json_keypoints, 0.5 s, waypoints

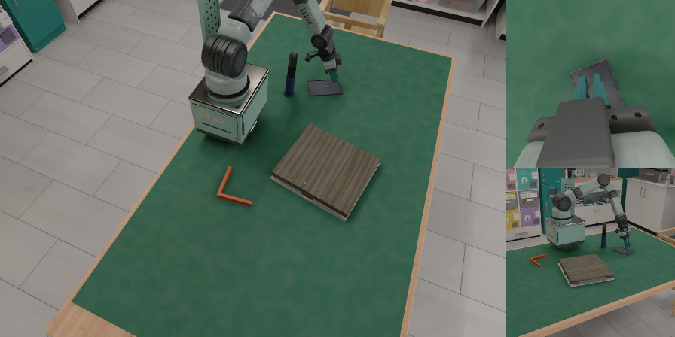R 312 398 55, 39 12 -91, 29 -96 0, 13. Camera 463 -848 1108, -23 51 -83, 91 41 0
{"arm": {"points": [265.2, 383.5, 164.2, 307.2, 413.6, 54.7, 316.8, 382.0, 54.6]}}

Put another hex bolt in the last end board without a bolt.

{"arm": {"points": [252.2, 405.3, 157.2, 301.0, 437.4, 51.1, 310.4, 405.7, 51.0]}}
